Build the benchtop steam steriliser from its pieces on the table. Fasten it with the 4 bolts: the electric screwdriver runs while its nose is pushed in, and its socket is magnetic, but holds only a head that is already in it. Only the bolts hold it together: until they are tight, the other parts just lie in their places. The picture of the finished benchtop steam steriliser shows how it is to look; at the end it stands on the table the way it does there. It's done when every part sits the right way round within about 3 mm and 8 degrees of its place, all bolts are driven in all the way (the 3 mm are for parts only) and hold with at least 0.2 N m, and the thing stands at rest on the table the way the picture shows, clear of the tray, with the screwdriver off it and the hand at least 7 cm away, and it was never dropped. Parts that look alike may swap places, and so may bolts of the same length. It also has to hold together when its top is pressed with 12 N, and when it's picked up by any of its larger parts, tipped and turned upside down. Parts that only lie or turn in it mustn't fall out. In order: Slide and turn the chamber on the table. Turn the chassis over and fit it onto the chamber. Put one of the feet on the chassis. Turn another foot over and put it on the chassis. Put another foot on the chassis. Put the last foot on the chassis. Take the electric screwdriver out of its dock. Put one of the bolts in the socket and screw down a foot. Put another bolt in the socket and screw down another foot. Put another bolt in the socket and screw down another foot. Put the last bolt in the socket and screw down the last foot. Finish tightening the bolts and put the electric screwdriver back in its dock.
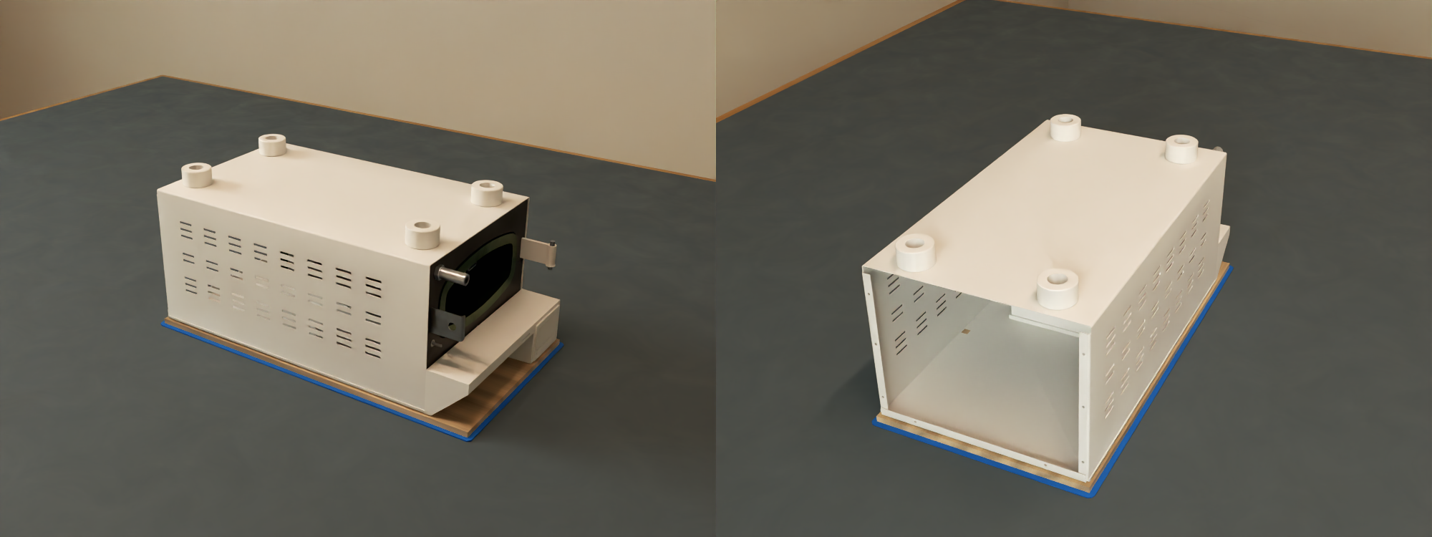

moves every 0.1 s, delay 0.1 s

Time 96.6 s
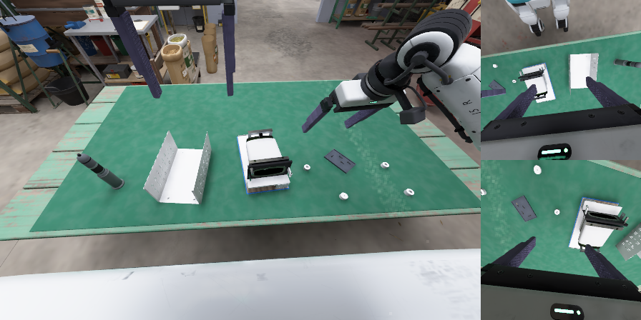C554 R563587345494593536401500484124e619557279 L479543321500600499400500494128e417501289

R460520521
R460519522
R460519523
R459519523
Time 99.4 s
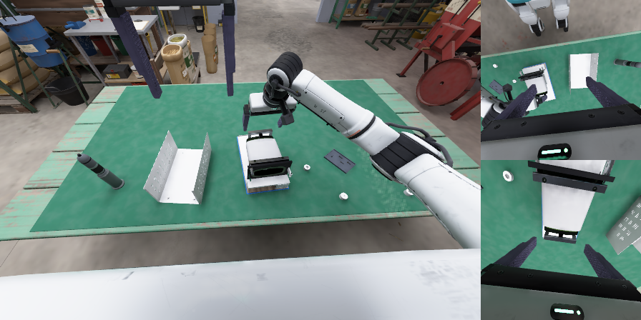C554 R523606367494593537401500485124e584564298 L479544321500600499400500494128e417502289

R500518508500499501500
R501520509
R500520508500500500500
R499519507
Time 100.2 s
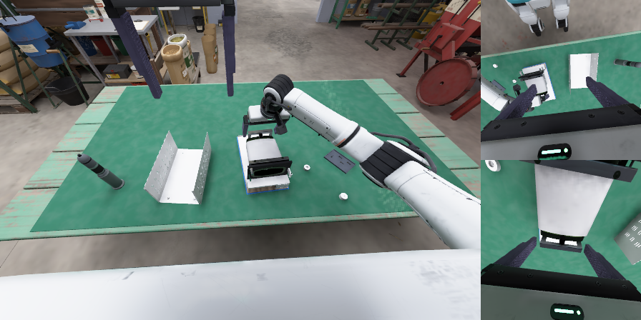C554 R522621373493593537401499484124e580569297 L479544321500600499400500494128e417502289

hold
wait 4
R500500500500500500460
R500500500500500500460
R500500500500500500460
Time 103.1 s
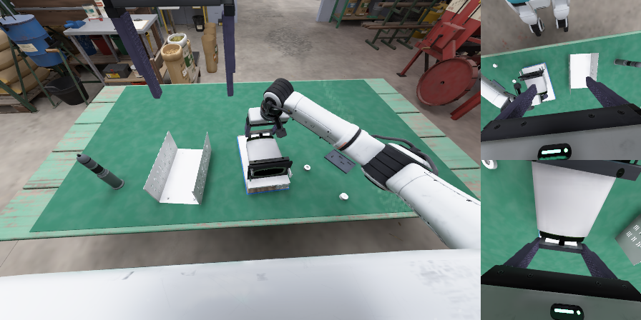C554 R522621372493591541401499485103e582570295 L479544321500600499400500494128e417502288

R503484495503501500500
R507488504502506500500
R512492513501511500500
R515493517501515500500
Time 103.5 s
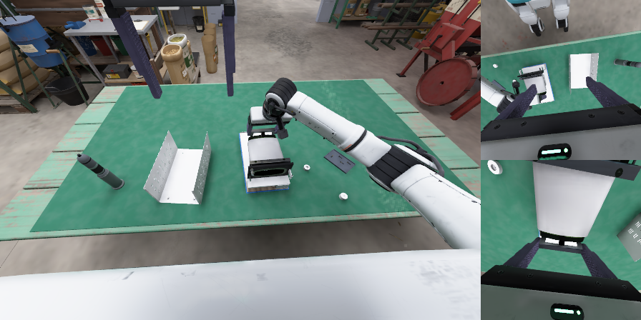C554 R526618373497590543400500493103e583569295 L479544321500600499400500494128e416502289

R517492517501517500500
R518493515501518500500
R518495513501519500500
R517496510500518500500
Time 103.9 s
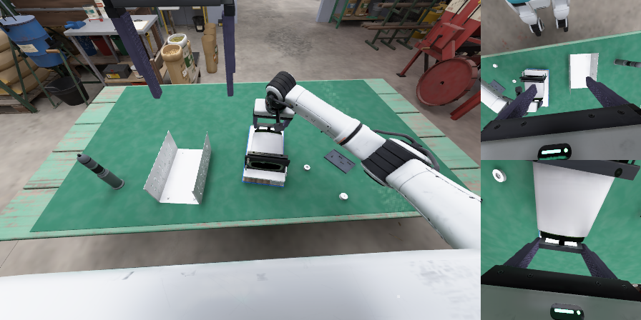C554 R534618380508590543402500520103e580567298 L479544321500600499400500494128e416502289

R517495508501518500500e494491506
R517495506501518500500
R516497504500518500500e494489506
R515497503500518500500e495488506
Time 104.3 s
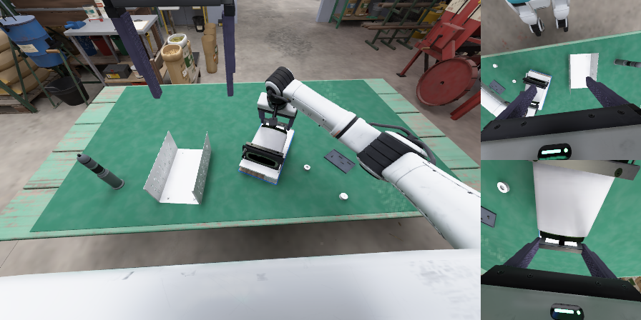C554 R541618383519590539411500545103e577564300 L479544321500600499400500494128e416502289

R515496501501518500500
R513496499500518500500e493491505
R511496497500518500500e493489505
R511496496500518500500
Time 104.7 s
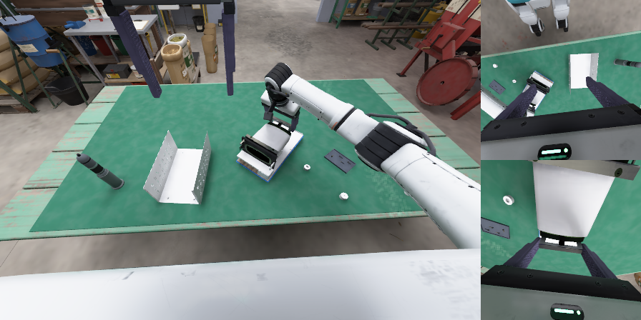C554 R547617383529590533426500567103e574559302 L479543321500600499400500494128e417501289

R510497495500517500500e492490504
R508497495500516500500
R507498496499513501500e494493503
R505501498498507503500
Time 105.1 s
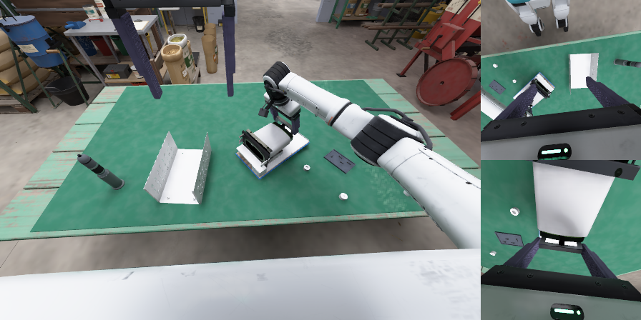C554 R551618381535590525442500582103e571557303 L479544321500600499400500494128e416502289

R504501501498503503500
R503502501498502503500
R502501501499501502500
R501501500499501501500
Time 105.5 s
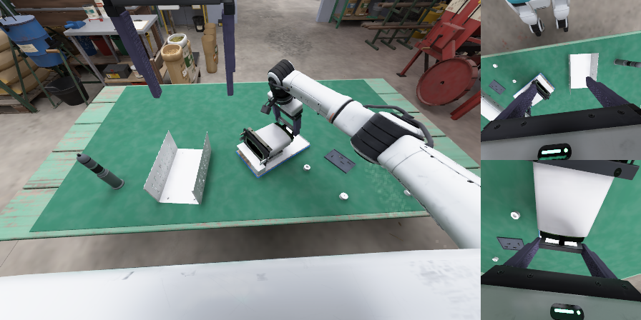C554 R553620382531593521444500583103e571556304 L479543321500600499400500494128e417501289

R500501500
hold
hold
hold
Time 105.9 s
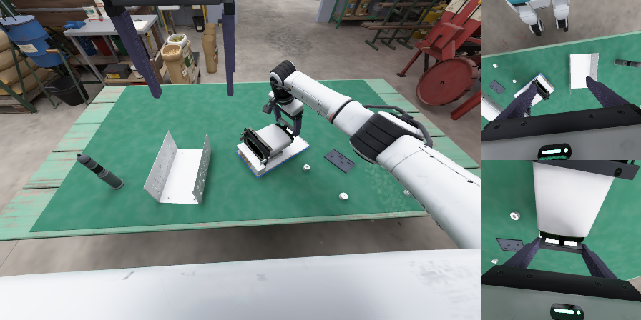C554 R553621382531593521444500583103e571556304 L479544321500600499400500494128e416501289

hold
hold
hold
R499502500501500500521
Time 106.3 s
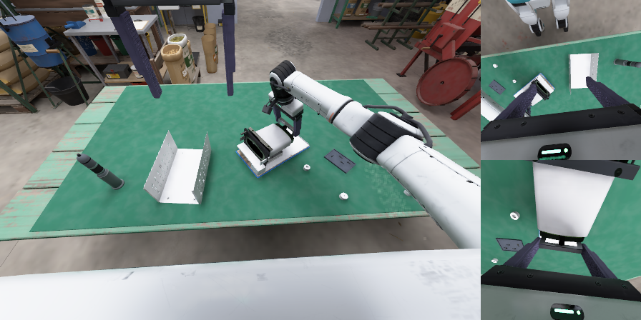C554 R553621382531593521444500583103e571556304 L479544321500600499400500494128e416502289

hold
hold
hold
hold
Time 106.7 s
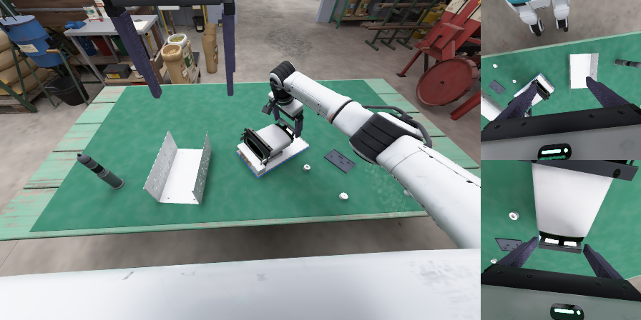C554 R553621383531593522444499583124e571557304 L479544321500600499400500494128e417502289

hold
R500501499
hold
hold
hold
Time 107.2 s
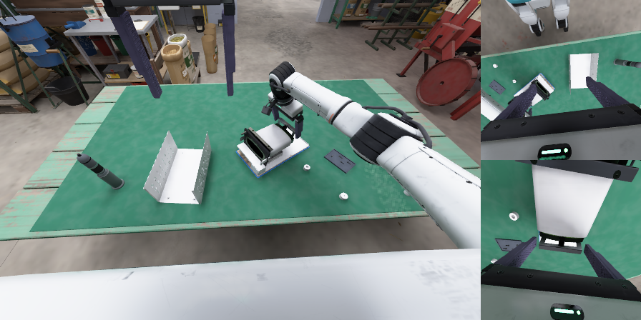C554 R553621382531593522444499583124e571557304 L479543321500600499400500494128e417502289

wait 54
R500498500 L500502501
R497491498 L498511503501500500500e495500499
R494483496 L496522506503501500500e490501497
R491473494 L493532509505502500500
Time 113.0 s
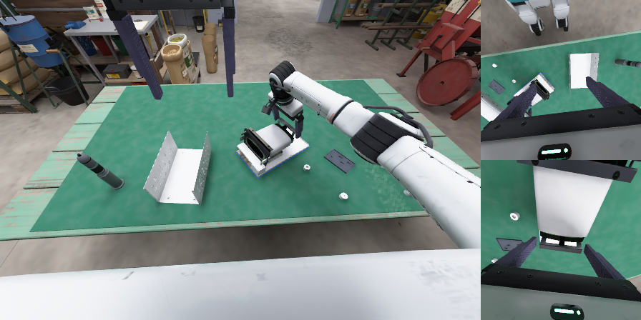C554 R552619382531593522444499583124e572556304 L478547322500600500400500494128e414502288

R490467494 L491539511506502500460
R493465496 L491543513506502500460
R496469497 L491545514506502500460
R499476499 L491545514506502500460e486519499
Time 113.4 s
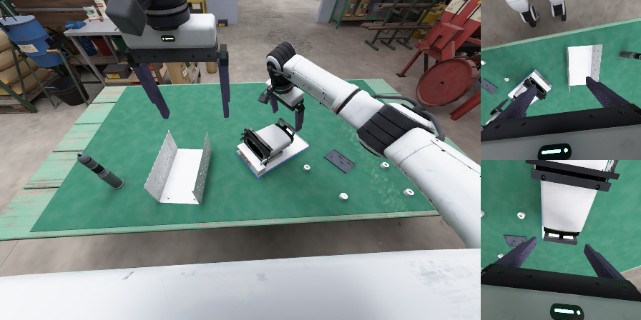C554 R549605379531593522444499583124e573550305 L475565327500600509400500498115e408511289

R500484500 L490545514506502500460
R500492500 L490545513506501500460
L491545513506501500466
L491545513507502500500
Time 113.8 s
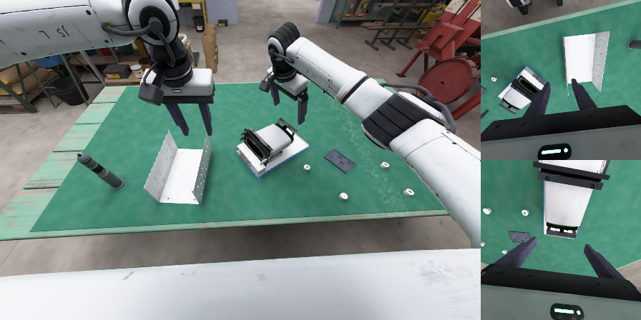C554 R548599379531593522444499583124e573548306 L470585333500598518400500500036e403520288

L491544512507502500500
L491542511506502499500
L493538510505502499500
L494529508504501500500
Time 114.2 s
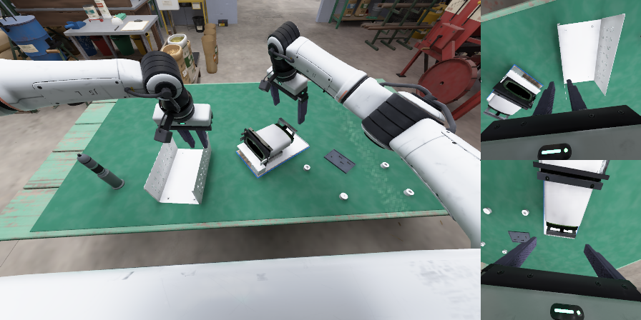C554 R548599379531593522444499583124e573548306 L466605338501596527400500503032e399530287

L495518506503501500500
L498508503
hold
hold
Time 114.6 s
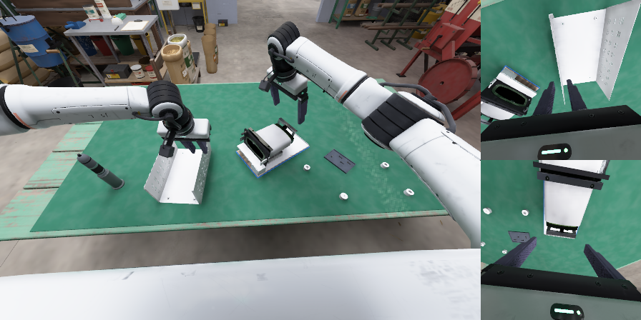C554 R548599379531593522444499583124e572548306 L465612340501595530400500504032e399533287

hold
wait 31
L500501500
L500508500
L500517500
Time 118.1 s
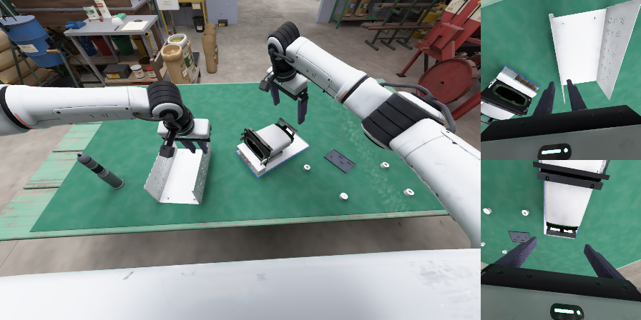C554 R548599379531593522444499583124e572548306 L465613340501595530400500504032e399533287

L501524500e504508503
L501526500501500501500
L500526500
L500526499
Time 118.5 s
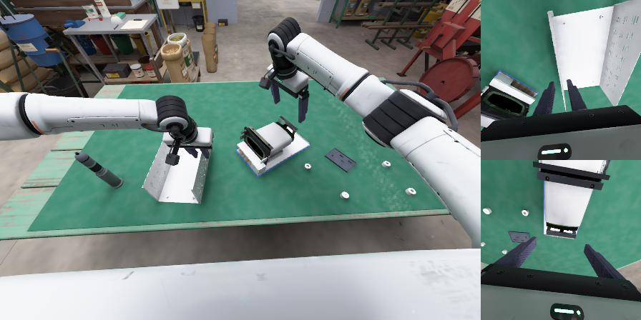C554 R548597379531593522444499583124e572547306 L465622340500595531400499504032e401536288

L500524499
L500520500
L499512500
hold
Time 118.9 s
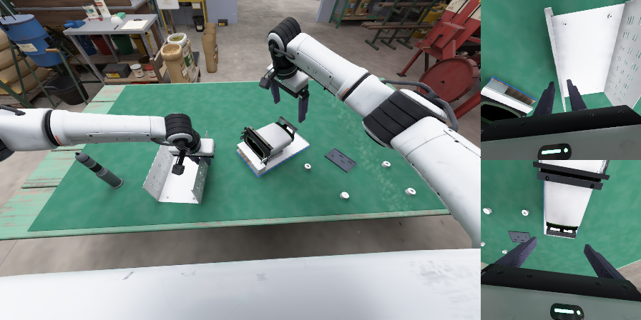C554 R548597379531593522444499583124e572547306 L465631340500595531400499504032e402540289

L500500500
hold
hold
hold
L500500500500500500468
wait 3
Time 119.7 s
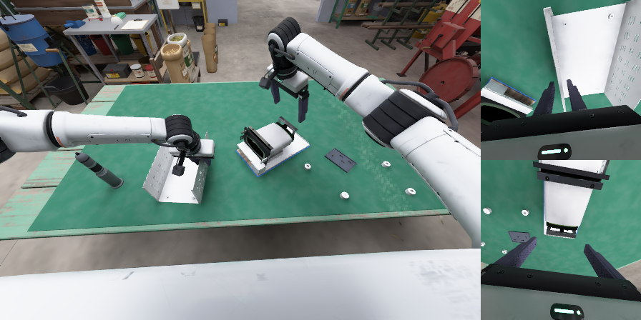C554 R548597379531593522444499583124e572547306 L465631340500595531400499504017e402540289

hold
hold
L500500500500500500500
hold
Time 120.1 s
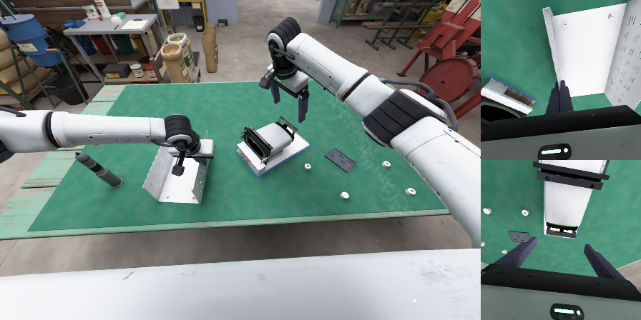C554 R548597379531593522444499583124e572547306 L465631340501595531400500504000e402540288

hold
hold
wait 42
L500496500
L500488500
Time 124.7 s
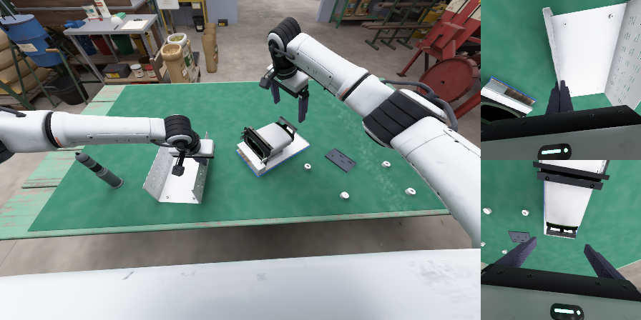C554 R548597379531593522444499583124e572547306 L465631340501595531400500504000e401540288

L499479501500500500500
L499473501500500499500
L498469501501499497500
L496462502503497493500
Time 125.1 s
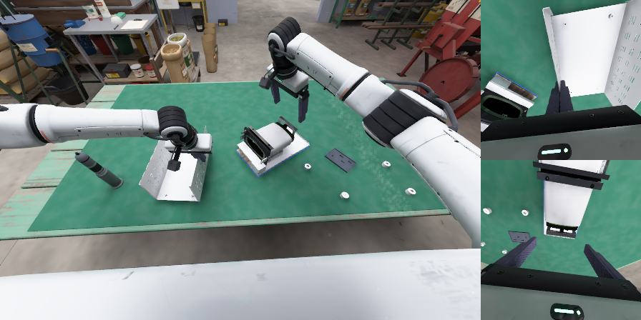C554 R548597379531593521444499583124e572547306 L465622340504595531400503503000e398536286

L494458504504496489500
L492459505504495486500
L492468505504495485500
L492478505505495485500
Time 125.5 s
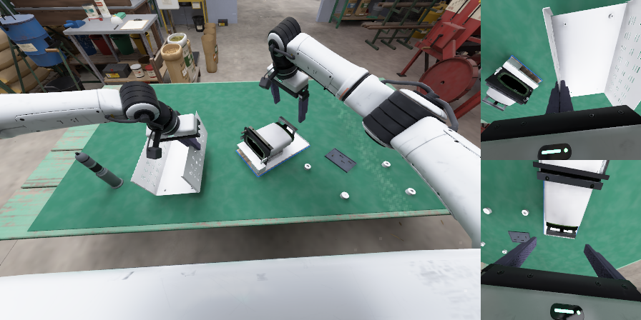C554 R548597379531593522444499583124e573547306 L462605342521591537403523497000e385533275

L493486504505495486500
L493490504504495486500
L493491504504495486500
L492492503504495486500
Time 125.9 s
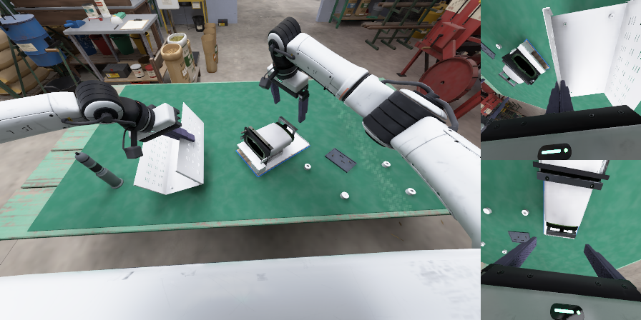C554 R548597379531593522444499583124e573547306 L459600344539580545412547492000e376536263

L492491503504495486500
L492491503504494485500
L491491504504494485500
L491491503504495485500
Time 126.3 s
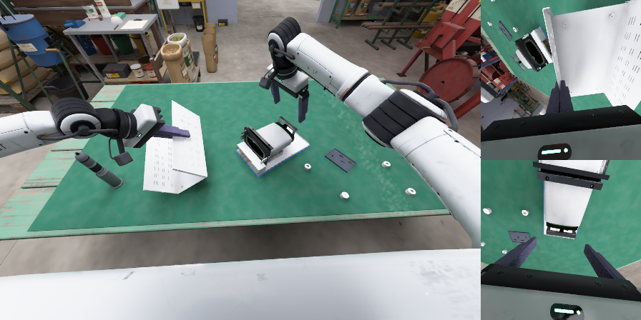C554 R548597379531593522444499583124e573547306 L456597346553565554427568489000e371539253

L491491504504495485500
L491491504504495485500
L491491504504495486500
L491492504504496488500
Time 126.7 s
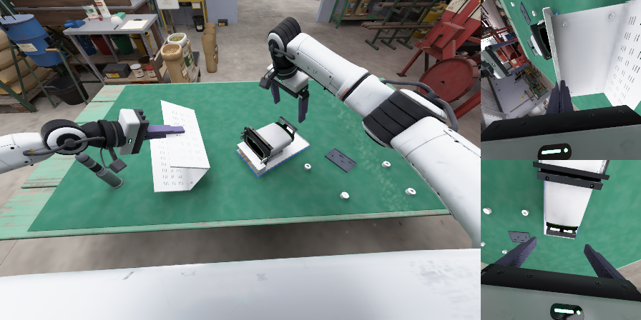C554 R548597379531593521444499583124e573547306 L452593348562547563447584490000e369542245

L492493503504496489500
L492494503503496490500
L493495503503497491500
L495495503503498491500
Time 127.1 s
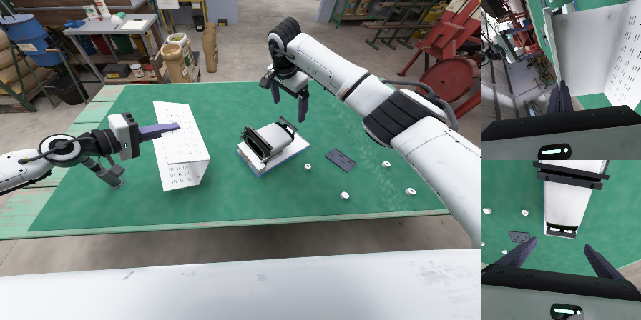C554 R548597379531593522444499583124e573547306 L449591349565533569463592491000e369550240

L496497502503498491500
L495500502504497490500
L493505502504496490500e524561477
L490509503503495489500e532562477
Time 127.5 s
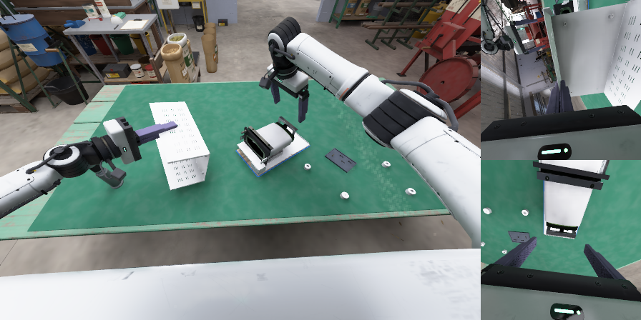C554 R548597379531593521444499583124e572547306 L447592350566520572477597495000e375570232

L490513504503495489500e543562480
L492517505504496490500e558565483
L492519504503496490500e570561489
L493515503503497491500e573549497
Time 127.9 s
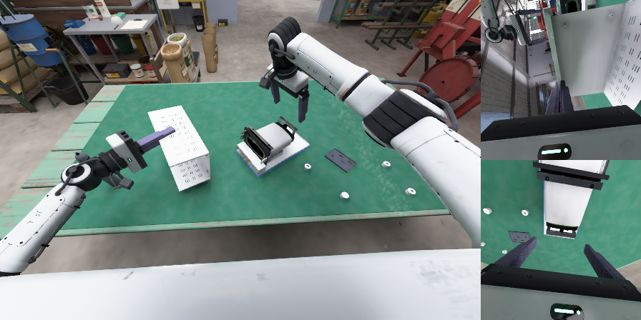C554 R548597379531593521444499583124e573547306 L444599351564507576491600498000e399597225

L496510501502498493500e563533503
L499503501
L501497502
hold
